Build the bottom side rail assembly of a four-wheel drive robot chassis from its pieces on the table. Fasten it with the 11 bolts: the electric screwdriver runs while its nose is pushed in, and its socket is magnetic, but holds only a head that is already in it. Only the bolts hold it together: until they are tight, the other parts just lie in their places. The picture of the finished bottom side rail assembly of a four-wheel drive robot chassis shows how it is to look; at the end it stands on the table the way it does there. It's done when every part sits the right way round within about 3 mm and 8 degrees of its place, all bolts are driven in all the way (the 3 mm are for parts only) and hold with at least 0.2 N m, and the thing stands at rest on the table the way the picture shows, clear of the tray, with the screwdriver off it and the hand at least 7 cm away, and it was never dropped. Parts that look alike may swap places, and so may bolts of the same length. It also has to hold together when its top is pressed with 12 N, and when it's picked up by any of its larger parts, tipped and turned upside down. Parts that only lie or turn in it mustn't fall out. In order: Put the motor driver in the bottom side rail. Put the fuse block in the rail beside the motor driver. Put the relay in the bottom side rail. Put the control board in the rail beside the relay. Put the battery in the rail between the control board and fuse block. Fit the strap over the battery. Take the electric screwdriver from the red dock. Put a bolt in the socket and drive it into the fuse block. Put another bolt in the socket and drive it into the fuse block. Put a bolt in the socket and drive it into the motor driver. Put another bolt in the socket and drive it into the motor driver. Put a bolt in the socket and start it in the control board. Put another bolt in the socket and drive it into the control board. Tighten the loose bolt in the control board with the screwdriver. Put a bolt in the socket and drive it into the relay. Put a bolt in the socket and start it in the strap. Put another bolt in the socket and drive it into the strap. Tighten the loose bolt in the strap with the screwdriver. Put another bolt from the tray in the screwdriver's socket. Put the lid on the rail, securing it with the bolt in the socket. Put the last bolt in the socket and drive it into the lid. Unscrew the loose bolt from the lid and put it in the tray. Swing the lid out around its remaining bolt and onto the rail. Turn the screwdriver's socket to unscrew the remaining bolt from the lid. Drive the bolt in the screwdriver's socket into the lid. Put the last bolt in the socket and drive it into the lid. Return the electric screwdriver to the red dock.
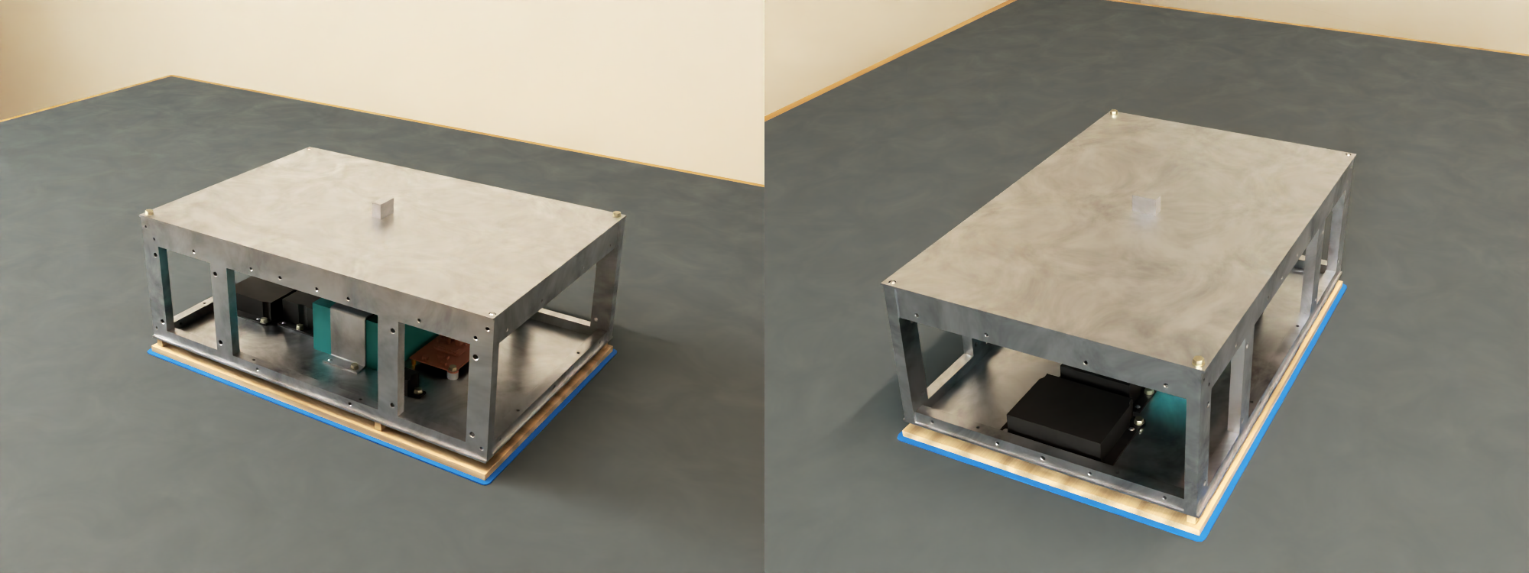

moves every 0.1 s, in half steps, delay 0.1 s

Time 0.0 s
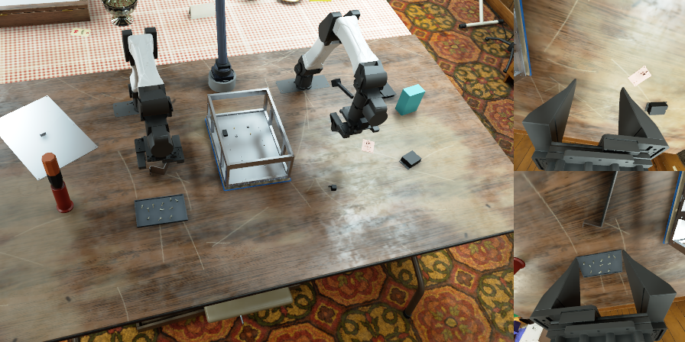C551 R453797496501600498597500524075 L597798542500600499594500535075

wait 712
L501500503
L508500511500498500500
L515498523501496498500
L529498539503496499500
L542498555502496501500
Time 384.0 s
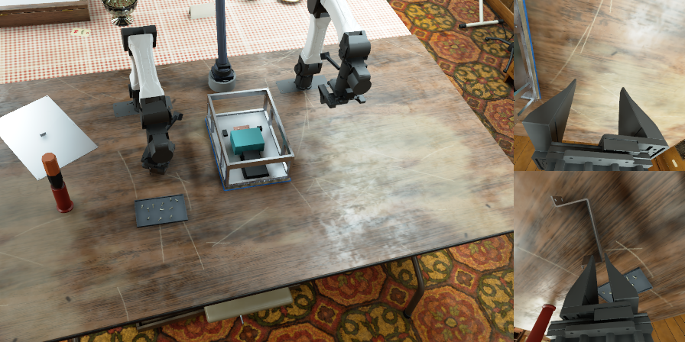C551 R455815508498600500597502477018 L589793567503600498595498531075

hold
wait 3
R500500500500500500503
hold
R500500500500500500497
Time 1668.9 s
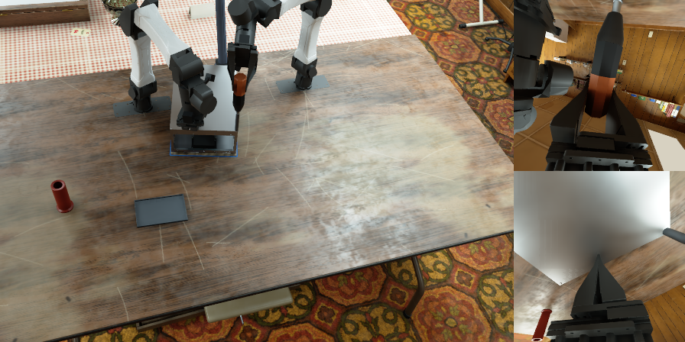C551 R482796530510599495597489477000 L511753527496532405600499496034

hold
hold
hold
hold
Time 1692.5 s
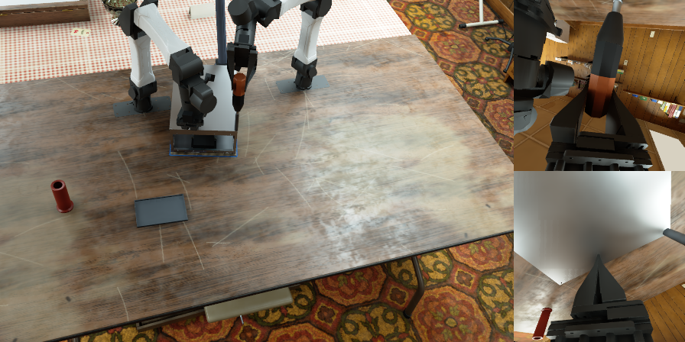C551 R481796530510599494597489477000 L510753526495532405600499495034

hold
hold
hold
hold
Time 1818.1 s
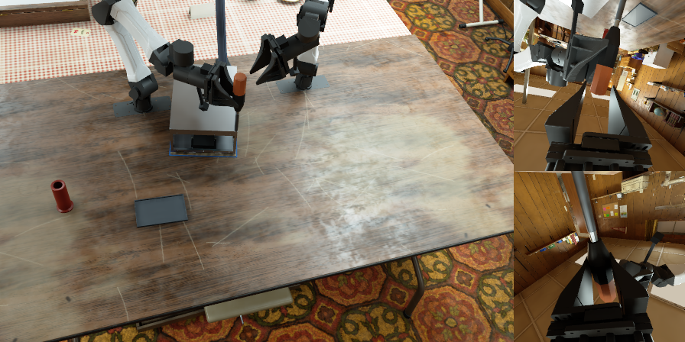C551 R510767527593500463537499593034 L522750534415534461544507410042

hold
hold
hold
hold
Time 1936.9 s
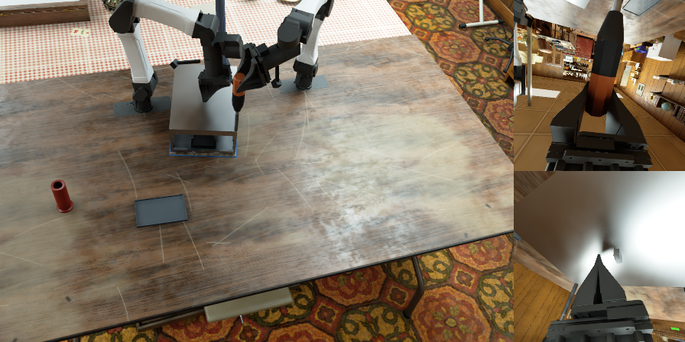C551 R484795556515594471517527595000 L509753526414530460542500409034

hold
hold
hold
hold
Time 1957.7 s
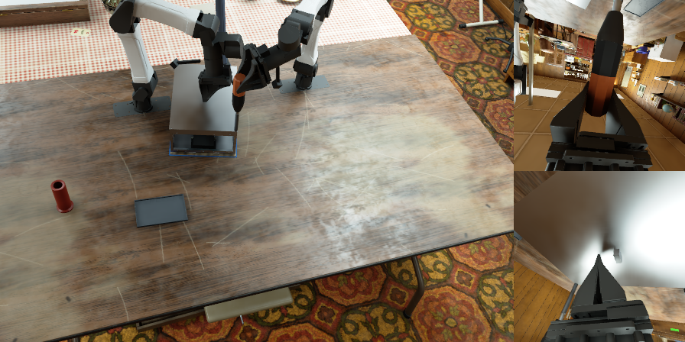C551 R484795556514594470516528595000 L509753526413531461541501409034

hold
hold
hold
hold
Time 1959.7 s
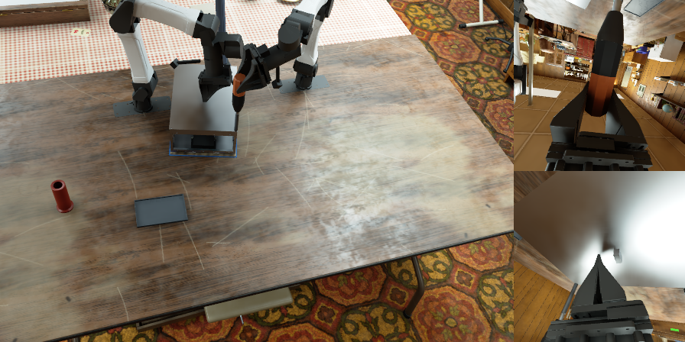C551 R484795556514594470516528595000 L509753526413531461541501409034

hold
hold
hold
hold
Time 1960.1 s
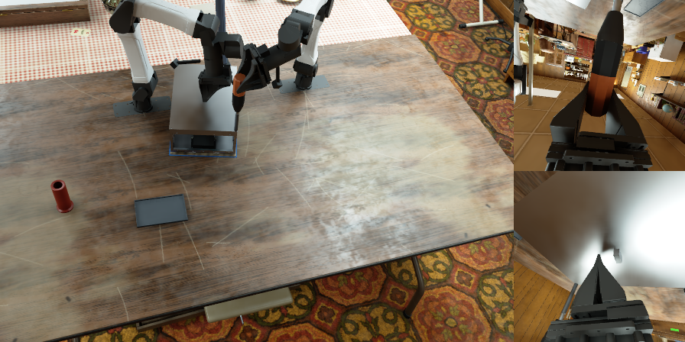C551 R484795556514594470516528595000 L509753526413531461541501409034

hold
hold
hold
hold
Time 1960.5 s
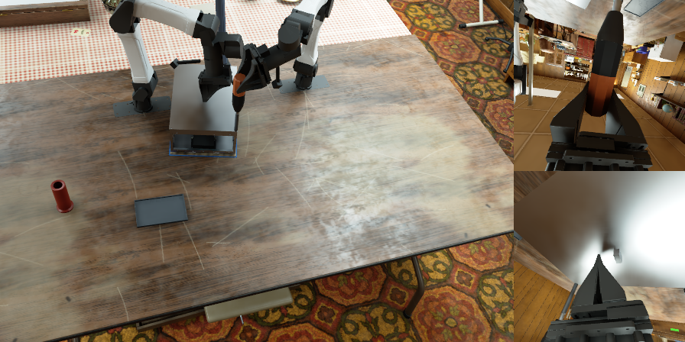C551 R484795556514594470516528595000 L509753526413531461541501409034

hold
hold
hold
hold
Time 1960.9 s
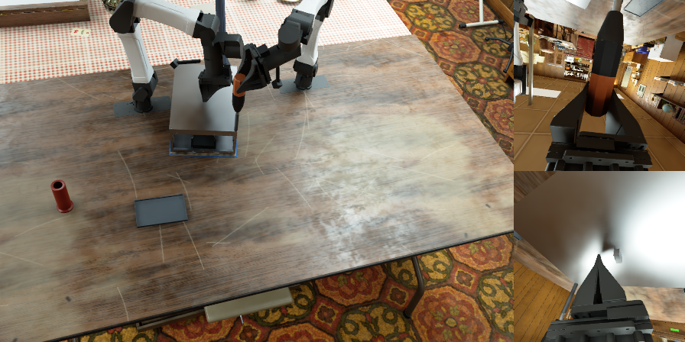C551 R484795556514594470516528595000 L509753526413531461541501409034

hold
hold
hold
hold
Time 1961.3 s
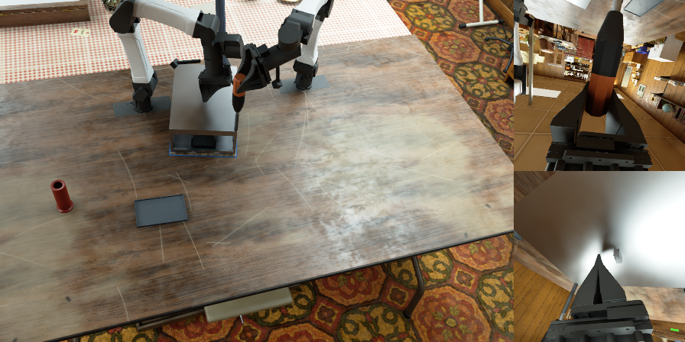C551 R484795556514594470516528595000 L509753526413531461541501409034

hold
hold
hold
hold
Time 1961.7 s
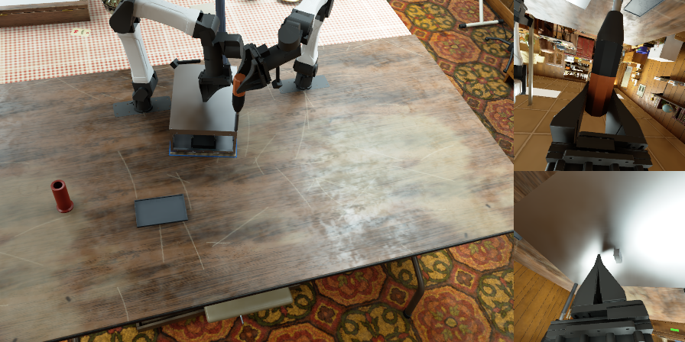C551 R484795556514594470516528595000 L509753526413531461541501409034

hold
hold
hold
hold
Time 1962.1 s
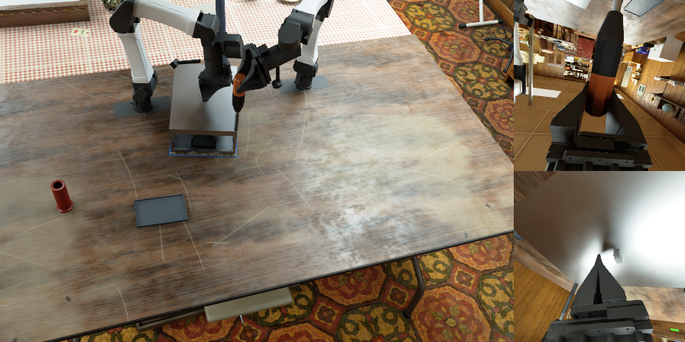C551 R484795556514594470516528595000 L509753526413531461541501409034

hold
hold
hold
hold
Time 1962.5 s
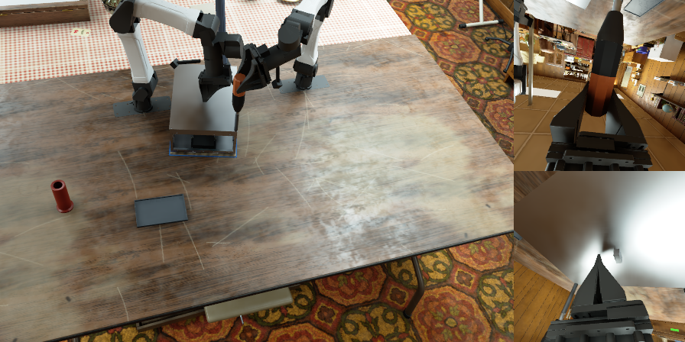C551 R484795556514594470516528595000 L509753526413531461541501409034

hold
hold
hold
hold
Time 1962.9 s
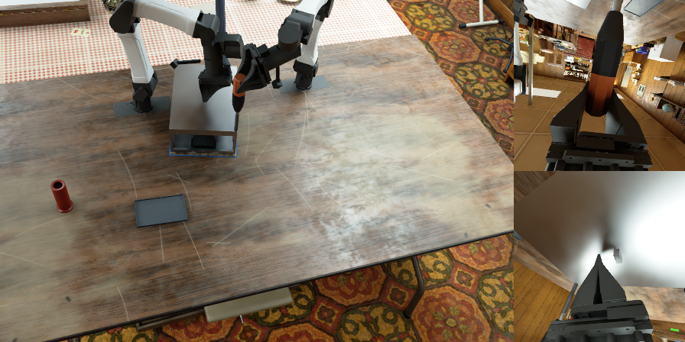C551 R484795556514594470516528595000 L509753526413531461541501409034

hold
hold
hold
hold
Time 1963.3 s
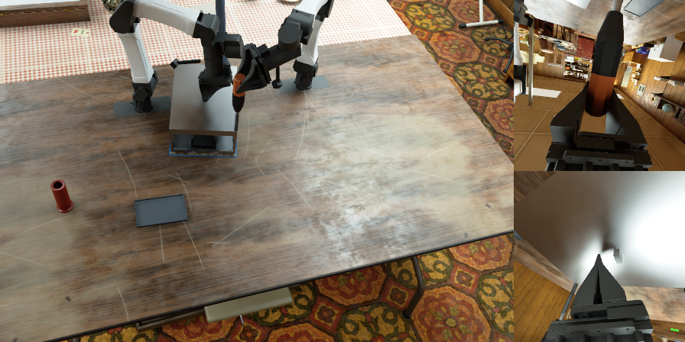C551 R484795556514594470516528595000 L509753526413531461541501409034

hold
hold
hold
hold
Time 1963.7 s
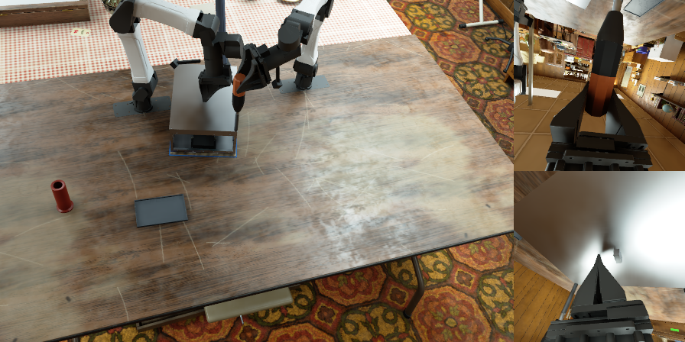C551 R484795556514594470516528595000 L509753526413531461541501409034

hold
hold
hold
hold
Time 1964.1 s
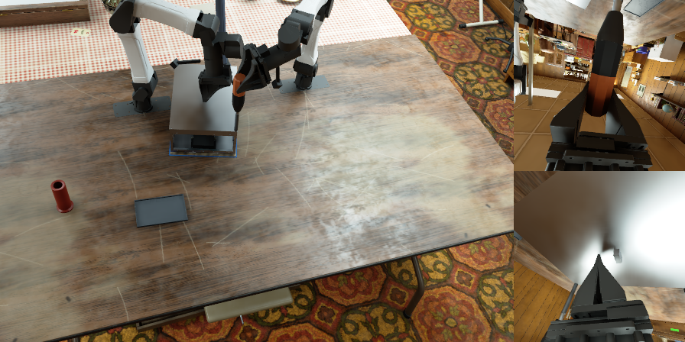C551 R484795556514594470516528595000 L509753526413531461541501409034

hold
hold
hold
hold
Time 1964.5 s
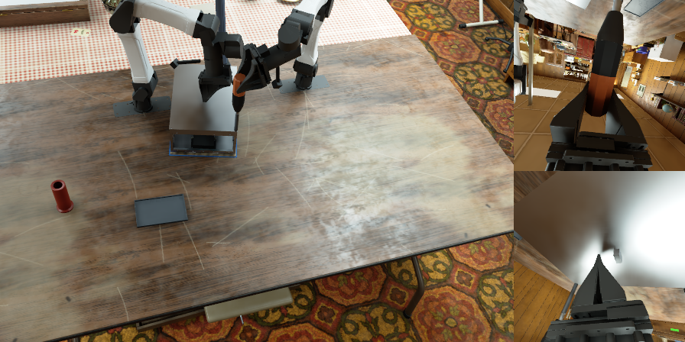C551 R484795556514594470516528595000 L509753526413531461541501409034

hold
hold
hold
hold
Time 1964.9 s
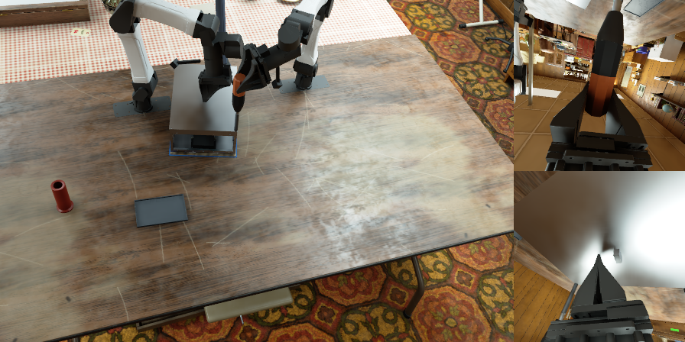C551 R484795556514594470516528595000 L509753526413531461541501409034

hold
hold
hold
hold
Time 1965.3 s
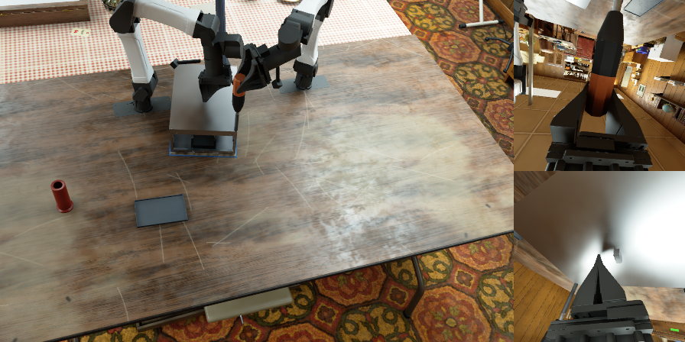C551 R484795556514594470516528595000 L509753526413531461541501409034

hold
hold
hold
hold
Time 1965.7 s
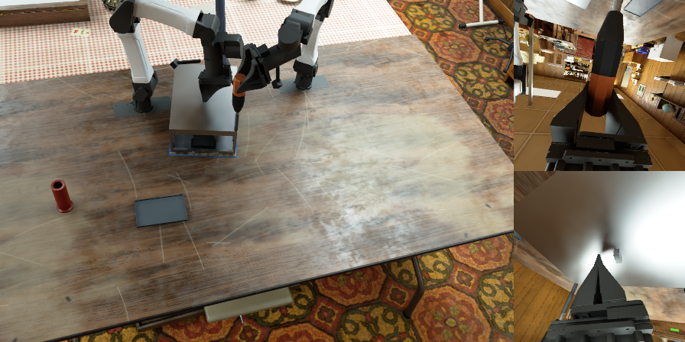C551 R484795556514594470516528595000 L509753526413531461541501409034

hold
hold
hold
hold
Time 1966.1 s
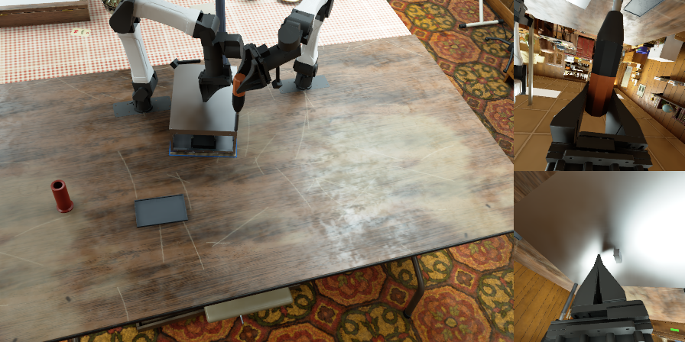C551 R484795556514594470516528595000 L509753526413531461541501409034

hold
L508492484
L506490487497492501500
L505490489496494503500
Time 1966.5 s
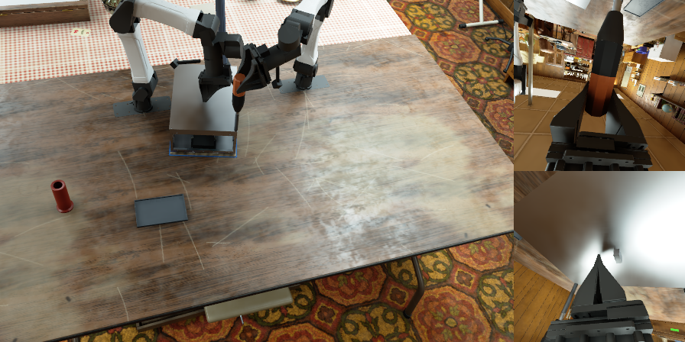C551 R484795556514594470516528595000 L509753526413531461541501409034

L502488492498496504500
L499486493497498505500
L497484496497500505500
L496484498496500504500
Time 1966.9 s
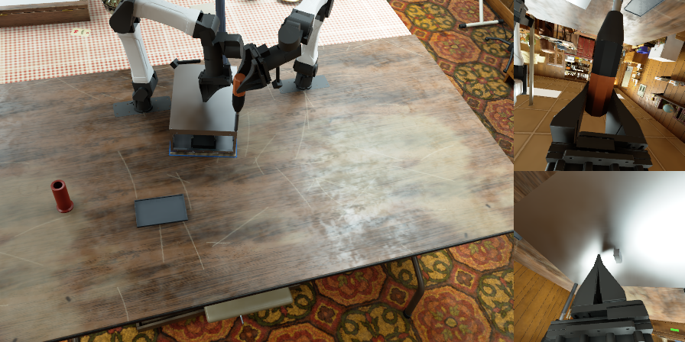C551 R484795556514594470516528595000 L509753526413531462541501409034

hold
hold
hold
hold
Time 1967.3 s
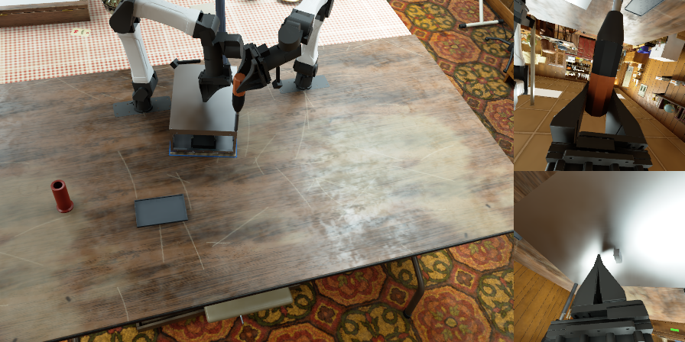C551 R484795556514594470516528595000 L509753526413531462540501408034

hold
hold
hold
hold
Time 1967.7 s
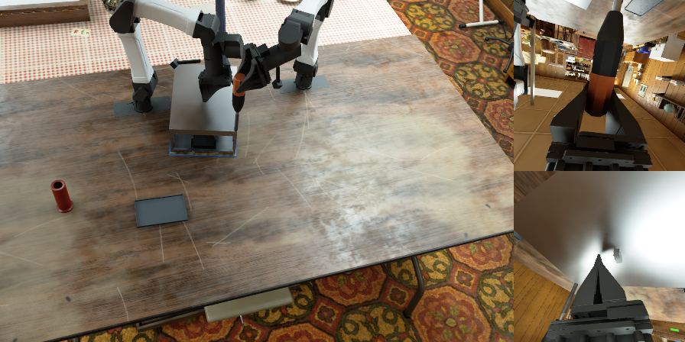C551 R484795556514594470516528595000 L509753526413531462540501408034

hold
hold
hold
hold
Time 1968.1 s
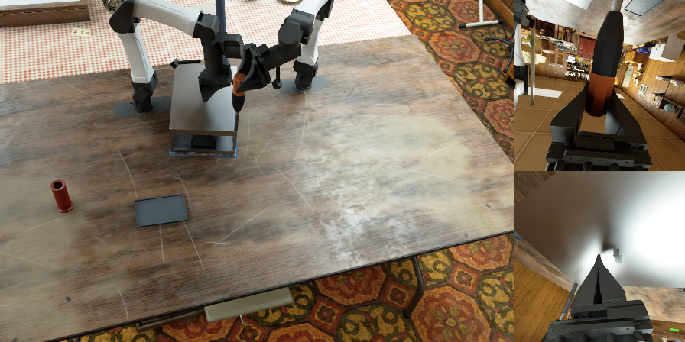C551 R484795556514594470516528595000 L509753526413531462540501408034

hold
L497482492495498506500
L496478489490500506500
L496474487488500505500
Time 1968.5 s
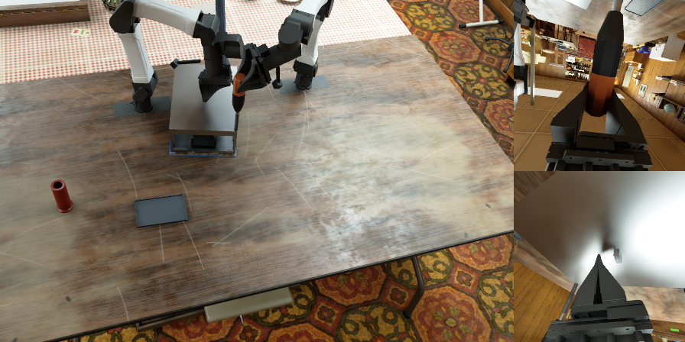C551 R484795556514594470516528595000 L509753526413530462540501408034

L496470485484500505500
L496466482481500506500
L496464480477500506500
L496462478
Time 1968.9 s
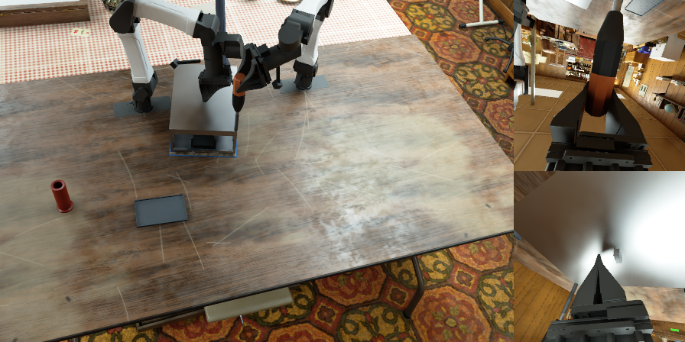C551 R484795556514594470516528595000 L509753526413530462540501408034

hold
hold
hold
hold
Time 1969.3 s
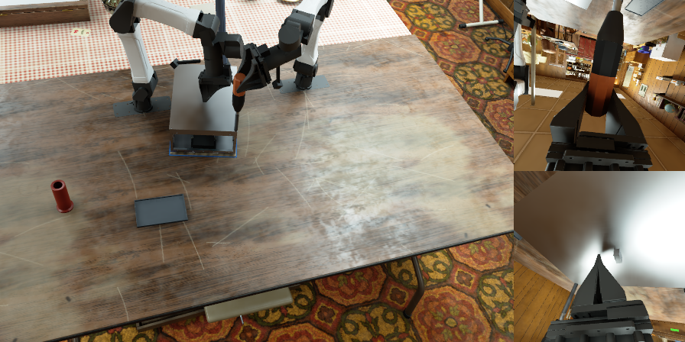C551 R484795556514594470516528595000 L509753526412530462540500408034

hold
hold
hold
hold
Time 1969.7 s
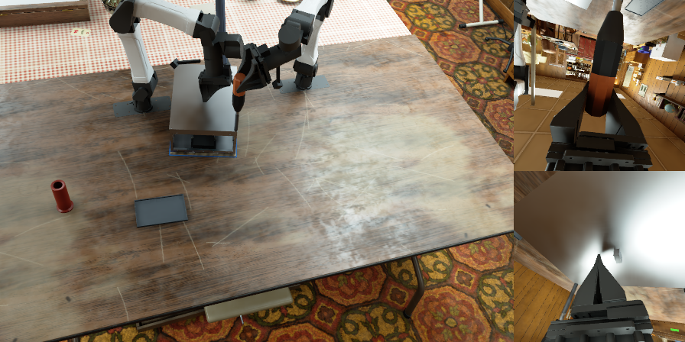C551 R484795556514594470516528595000 L509753526412530462540500408034

hold
hold
L495464479
L496468485481500506500
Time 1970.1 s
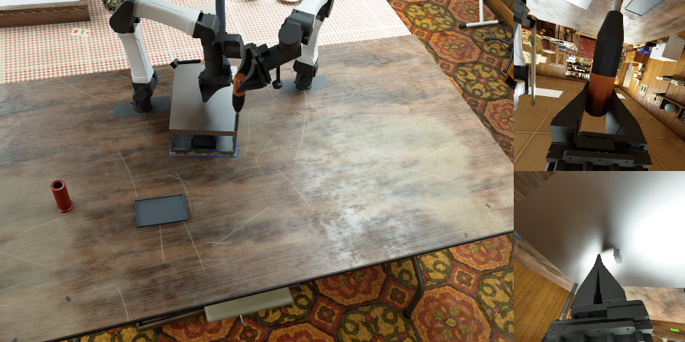C551 R484795556514594470516528595000 L509753526412530462540500408034

L496476491487502504500
L494482495491502504500
L495486502496504504500
L495492506501504503500
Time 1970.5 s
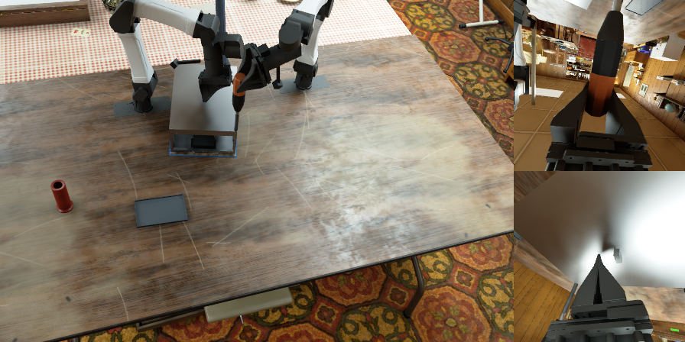C551 R484795556514594470516528595000 L510753526412530462539500408034

L494496513505506503500
hold
L495496513
hold
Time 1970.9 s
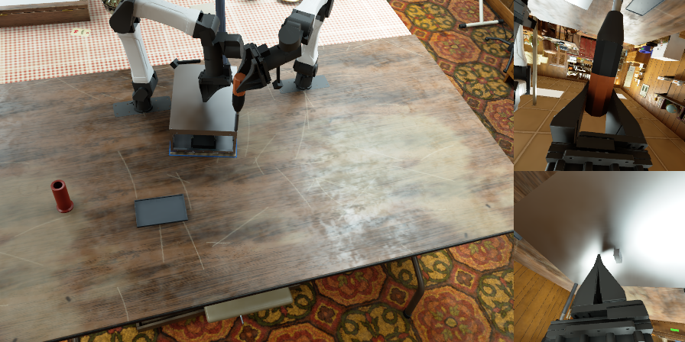C551 R484795556514594470516528595000 L509753526412530463539500408034

hold
hold
hold
hold
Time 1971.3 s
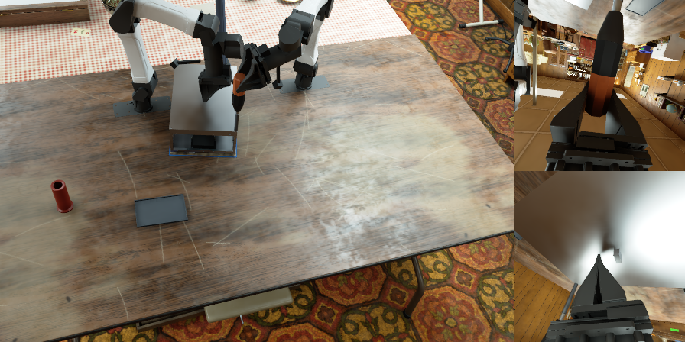C551 R484795556514594470516528595000 L509753526412530463539500408034

hold
hold
hold
hold
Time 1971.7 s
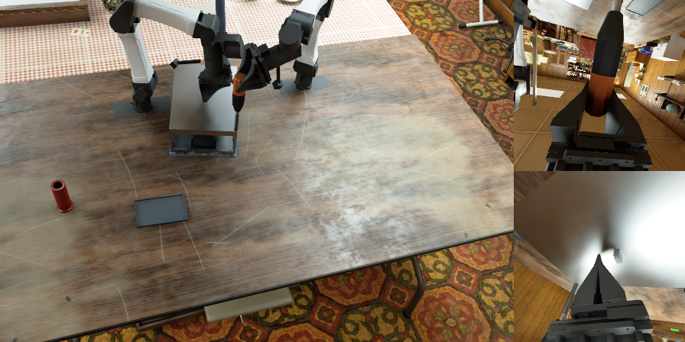C551 R484795556514594470516528595000 L509753526412530463539500408034

L495496511
L494492508503504504500
L496488504498504504500
L495484502495504506500
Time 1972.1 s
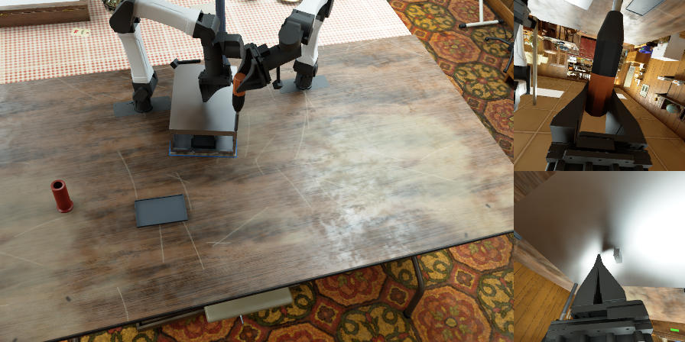C551 R484795556514594470516528595000 L509753526412530463539500408034

L492480498493504505500
L491476495490504506500
L492472494487504507500
hold
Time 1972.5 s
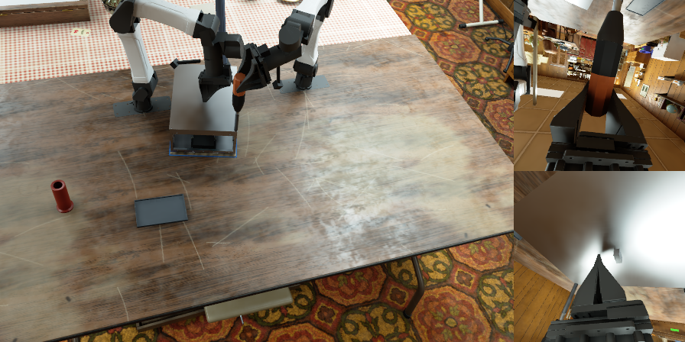C551 R484795556514594470516528595000 L509753526412530463538500408034

hold
hold
hold
hold
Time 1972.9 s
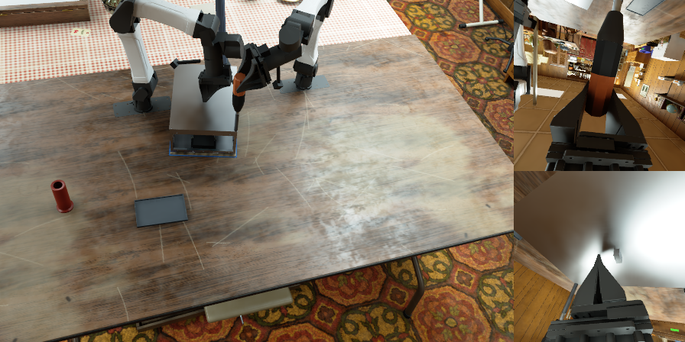C551 R484795556514594470516528595000 L509753526412530463538500408034

hold
hold
hold
hold
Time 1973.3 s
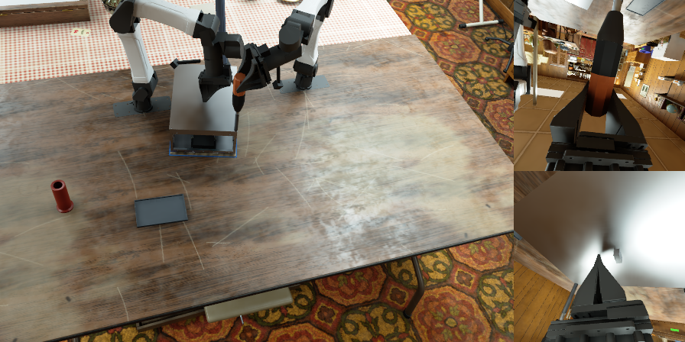C551 R484795556514594470516528595000 L509753526412530463538500408034

hold
hold
hold
hold
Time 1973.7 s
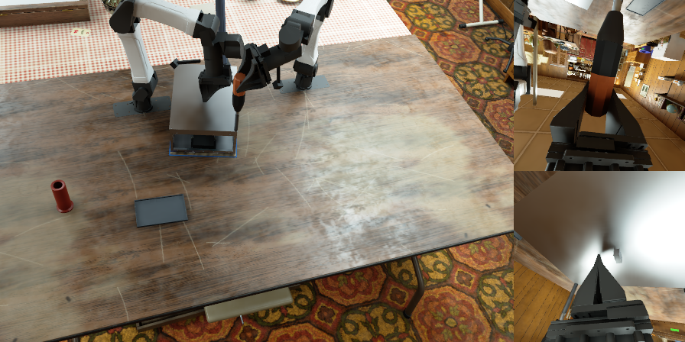C551 R484795556514594470516528595000 L509753526412530463538500408034

hold
hold
hold
hold
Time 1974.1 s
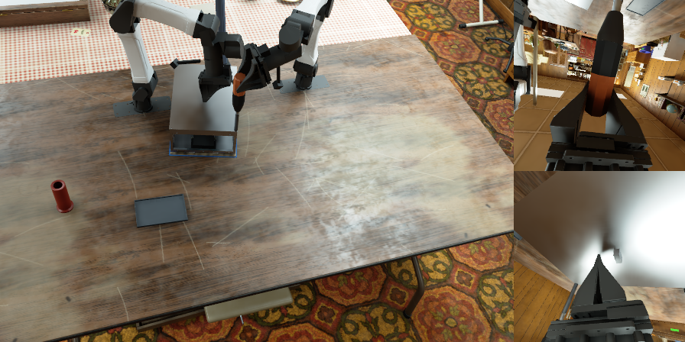C551 R484795556514594470516528595000 L509753526412530463538500408034

hold
hold
hold
hold
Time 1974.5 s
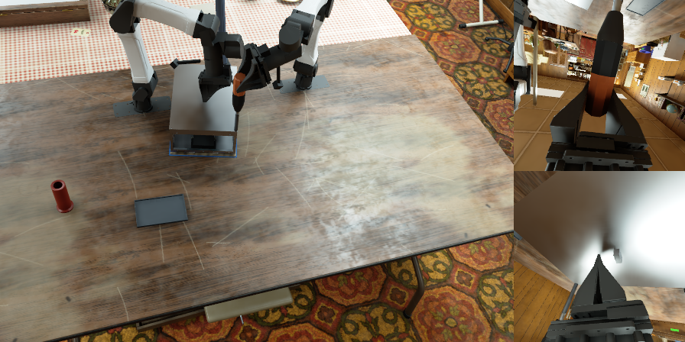C551 R484795556514594470516528595000 L509753526412530463538500408034

hold
hold
hold
hold
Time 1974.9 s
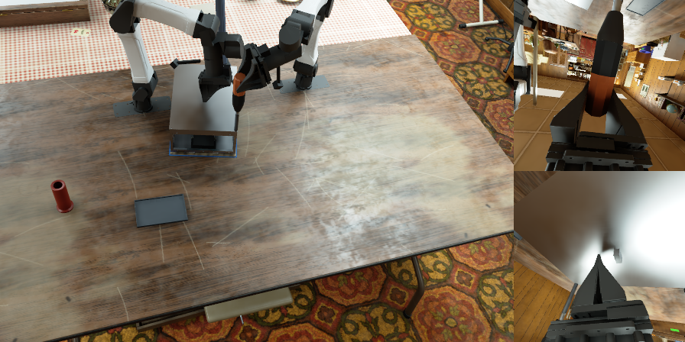C551 R484795556514594470516528595000 L509753526412530463538500408034

hold
hold
hold
hold
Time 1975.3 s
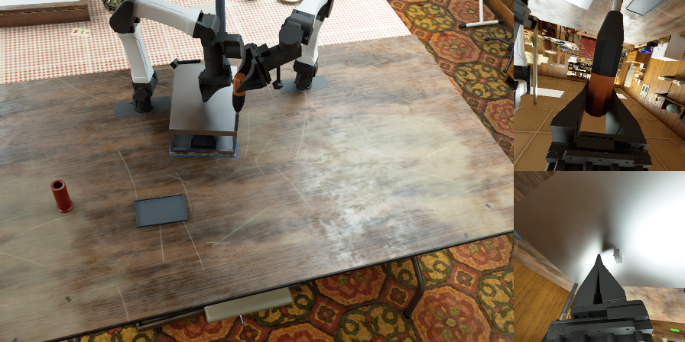C551 R484795556514594470516528595000 L509753526412530464538500408034

hold
hold
hold
hold
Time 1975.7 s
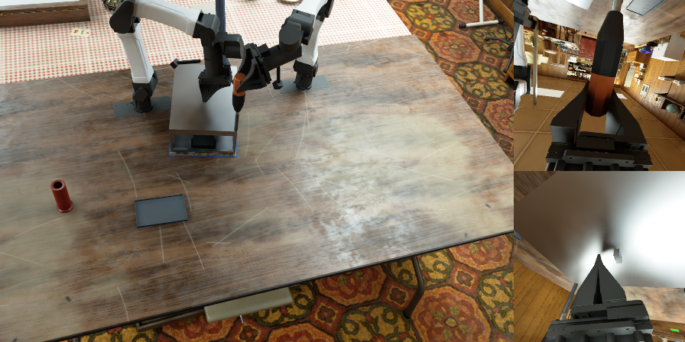C551 R484795556514594470516528595000 L509753526412530463538500408034

hold
hold
hold
hold
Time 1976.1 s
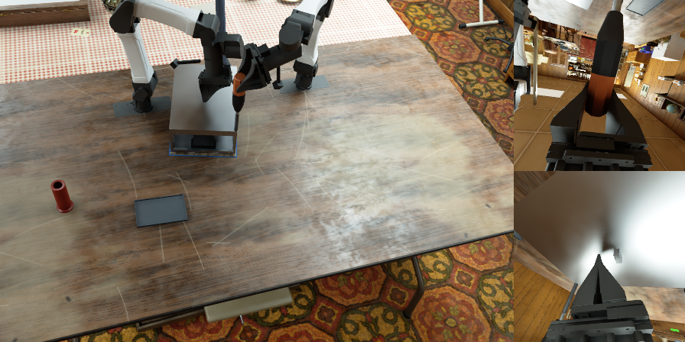C551 R484795556514594470516528595000 L509753526412530464538500408034

hold
hold
hold
hold
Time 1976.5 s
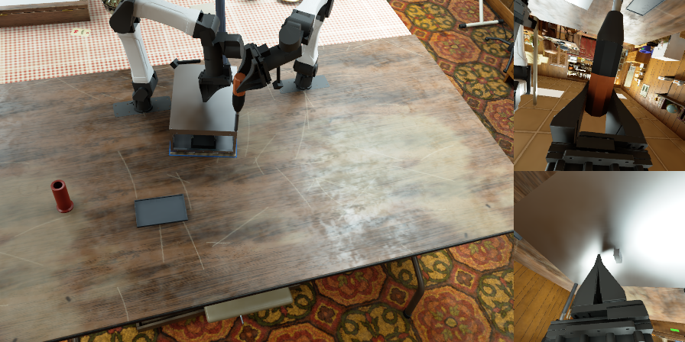C551 R484795556514594470516528595000 L509753526412530464538500408034

hold
hold
hold
hold
